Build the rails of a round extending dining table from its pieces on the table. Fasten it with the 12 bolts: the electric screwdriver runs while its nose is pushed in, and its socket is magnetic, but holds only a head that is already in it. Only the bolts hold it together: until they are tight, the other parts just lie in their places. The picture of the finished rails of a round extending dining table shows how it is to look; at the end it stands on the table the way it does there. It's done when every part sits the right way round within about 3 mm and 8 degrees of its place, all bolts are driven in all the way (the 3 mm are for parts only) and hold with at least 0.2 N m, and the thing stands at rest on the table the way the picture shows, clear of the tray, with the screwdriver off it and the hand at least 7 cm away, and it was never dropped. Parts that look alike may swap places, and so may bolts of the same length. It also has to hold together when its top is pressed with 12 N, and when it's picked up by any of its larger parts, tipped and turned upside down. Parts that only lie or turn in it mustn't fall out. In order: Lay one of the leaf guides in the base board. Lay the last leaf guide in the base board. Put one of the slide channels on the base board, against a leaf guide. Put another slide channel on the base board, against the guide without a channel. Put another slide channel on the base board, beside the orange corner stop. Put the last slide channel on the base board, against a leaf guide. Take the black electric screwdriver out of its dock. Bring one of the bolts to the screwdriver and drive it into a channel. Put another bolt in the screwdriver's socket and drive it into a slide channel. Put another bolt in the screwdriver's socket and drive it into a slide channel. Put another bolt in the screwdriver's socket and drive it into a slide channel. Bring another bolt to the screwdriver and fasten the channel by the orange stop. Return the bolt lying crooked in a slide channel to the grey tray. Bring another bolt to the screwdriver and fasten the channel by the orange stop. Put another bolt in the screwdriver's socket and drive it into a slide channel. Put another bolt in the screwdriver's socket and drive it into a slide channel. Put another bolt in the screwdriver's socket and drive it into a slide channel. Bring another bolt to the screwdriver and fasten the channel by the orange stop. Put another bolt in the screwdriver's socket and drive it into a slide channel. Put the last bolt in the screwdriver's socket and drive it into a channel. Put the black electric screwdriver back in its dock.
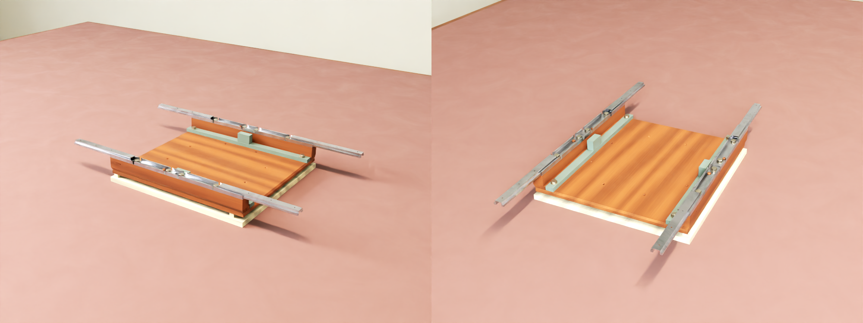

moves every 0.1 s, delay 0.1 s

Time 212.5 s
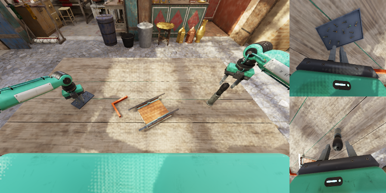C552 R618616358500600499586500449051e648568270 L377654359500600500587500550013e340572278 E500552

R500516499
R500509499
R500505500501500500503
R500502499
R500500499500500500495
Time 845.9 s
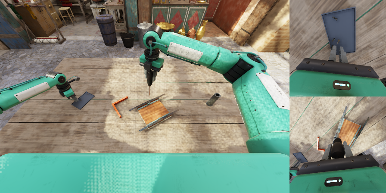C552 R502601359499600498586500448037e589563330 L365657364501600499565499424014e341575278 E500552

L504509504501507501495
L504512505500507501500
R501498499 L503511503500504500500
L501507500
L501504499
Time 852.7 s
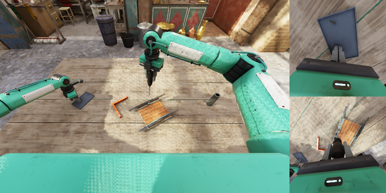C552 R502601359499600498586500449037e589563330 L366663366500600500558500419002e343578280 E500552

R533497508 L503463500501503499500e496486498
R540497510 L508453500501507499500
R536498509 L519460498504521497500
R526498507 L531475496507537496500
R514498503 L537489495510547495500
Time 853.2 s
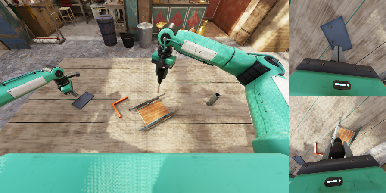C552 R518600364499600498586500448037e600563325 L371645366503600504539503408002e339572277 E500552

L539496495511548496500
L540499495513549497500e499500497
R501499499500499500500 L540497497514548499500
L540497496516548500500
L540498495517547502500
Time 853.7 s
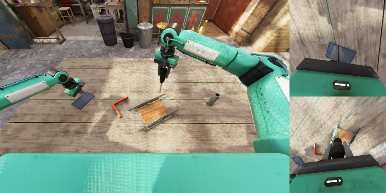C552 R520600365499600498586500449037e602563324 L392643364518597518455524414002e338572274 E500552

L539498495518546503500
L539497496520546504500
L541497496521546506500e502502504
L541497496523544507500
R501498499 L541497495524543508500
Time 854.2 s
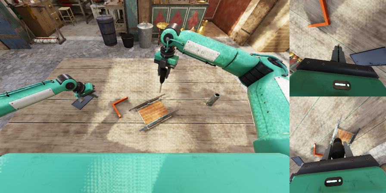C552 R520601365499600498586500449037e602563324 L412643362531590531408536488002e338574273 E500552

L540499494525542510500
L540497495526542511500
L539496496527540512500e505505511
L540495496529539513500
L540494495530538514500
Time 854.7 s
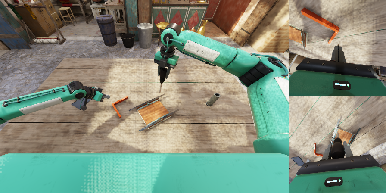C552 R520600365499600498586500449037e602563324 L435642359545578544430499572002e341577277 E500552

L540495495531537515500
L539497496532535516500
L539498496533533517500
L538497495533532518500
L538496494534530519500
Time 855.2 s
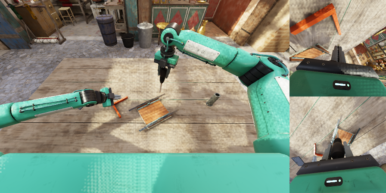C552 R520600365499600498586500449037e602563324 L455640357555564554493439579002e346583284 E500552

L540496493536529520500e516514519
L539497493536527521500
L538496494537525522500
L538496494538524522500
L538496494539523522500
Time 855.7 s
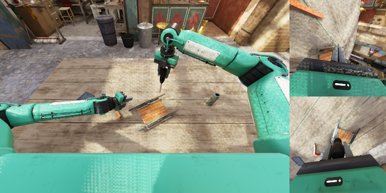C552 R520600365499600498586500449037e602563324 L473639354562549561545414523002e352589292 E500552

L538496494540521524500
L538496494540518524500
L539495494540516525500e530509527
L538495494540515525500
L538496498538512523500
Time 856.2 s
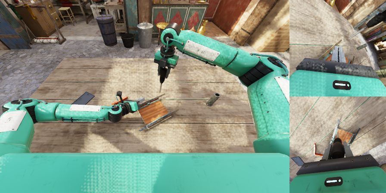C552 R520600365499600498586500449037e602563324 L494637351568530567572453449002e366596303 E500552

L538499502533510520500
L534503509523506514500e535503524
L528507516512503508500
L525509521505501503500
L523509522
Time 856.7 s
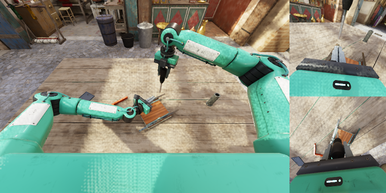C552 R520600365499600498586500449037e602563324 L511639356570518569570500428002e383599315 E500552

L519508519
L514506514
L509503509
L505501505
L501499502
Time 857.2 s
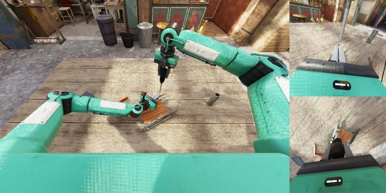C552 R520600365499600498586500449037e602563324 L519643364570518569570500428002e393602319 E500552

hold
hold
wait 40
L500498499
L501495498
L502493498
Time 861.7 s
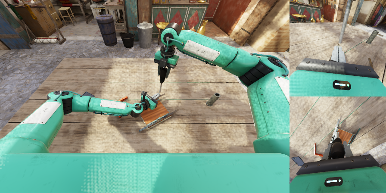C552 R520600365499600498586500449037e602563324 L520642365570518569570500429002e394601319 E500552

L501494499
hold
L499498499
L499498498
L500498498
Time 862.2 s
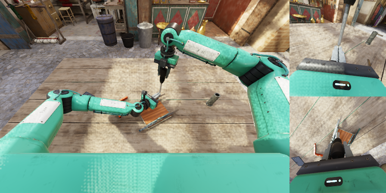C552 R520600365499600498586500449037e602563324 L520641365570518569570500429002e394600320 E500552

hold
L501499499
L501498500
L500498500
hold
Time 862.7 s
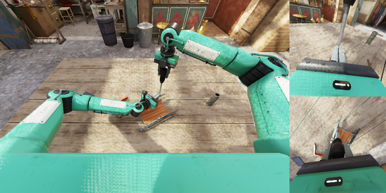C552 R520600365499600498586500449037e602563324 L520641365570518569570500429002e394600320 E500552

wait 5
R499499499500498500500
R499499499500489500500
R499499499500479500500 L500498498
R500498498500474500500
R500498499500474500500
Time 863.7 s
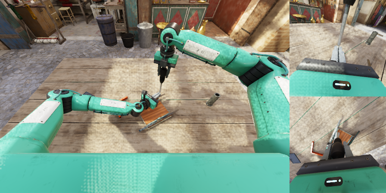C552 R520600365500600498593500463037e601563324 L520641365570518569570500429002e394600320 E500552

R500499499500474500500
R499499499500474500500
R499498499500474500500
R500497499500474501500
R500498499500474501500
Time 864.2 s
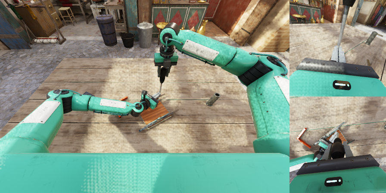C552 R520600365501600498599500510037e601562324 L520640365570518569570500429002e394600320 E500552

R500498499501474500500
R500498499501474500500
R500497499501477500500
R500497499500486500500
hold
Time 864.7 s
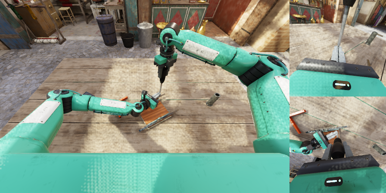C552 R520600365501600498584500554037e601562324 L520640365570518569570500429001e394600320 E500552

hold
R500498499501500500500
hold
hold
hold
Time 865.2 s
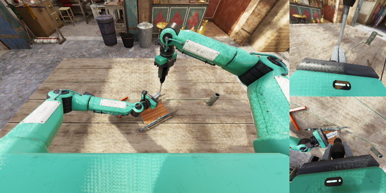C552 R520600365500600498582501558037e601562324 L520640365570518569570500429002e394600320 E500552

hold
hold
hold
hold
L499500499500500501514
L499500499500500501509
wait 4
L499498498
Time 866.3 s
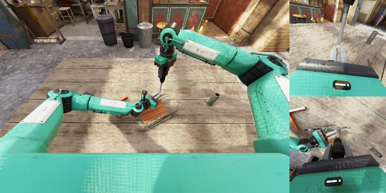C552 R520600365501600499582500558037e601562324 L520641365570518569570500429011e394600320 E500552

L493497492
L486497485499500501503
L480502482493500507500e485478504
R499499498 L478509484486500514496
R499507499 L478515488480500520500
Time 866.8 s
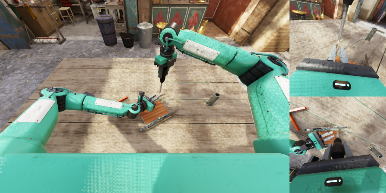C552 R520600365501600499582500558037e601562324 L514641359569527567570500429011e390596320 E500552

R499517500 L480518490478501522495
R500528499 L482518491479501521500
R500532498 L484518492482500518500
R500529498 L490518495489500512500
R500521499 L496517497
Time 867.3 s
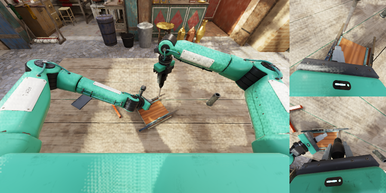C552 R520613365501600499582500558037e601568324 L504650355552569551570500428000e394568330 E500552

R499511499 L498514498
R499504499500500499500 L498510499
R499500499 L499505500
L499506500499499501500
hold
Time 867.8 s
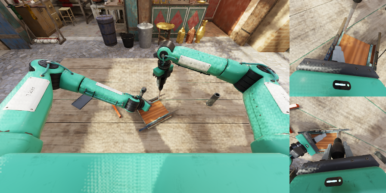C552 R520618365502600499582500558037e601571324 L504655355551570550570500428000e396568331 E500552

hold
hold
hold
hold
hold
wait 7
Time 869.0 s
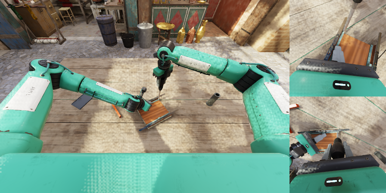C552 R520618365501600499582500558037e601571324 L504654355551570550570500428000e396568331 E500552

hold
hold
hold
hold
hold
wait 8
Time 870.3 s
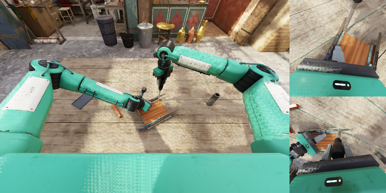C552 R520618365501600499582500558037e601571324 L504654355551570550570500428000e396568331 E500552

hold
hold
hold
hold
hold
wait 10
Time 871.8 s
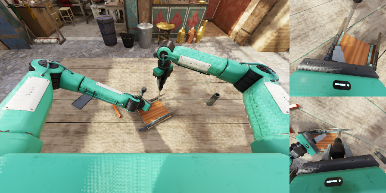C552 R520618365501600499582500558037e601571324 L504654355551570550570500428000e396568331 E500552

R499502500
R498505500
R498504499500500501500
R499499499
R500498499
R499499499
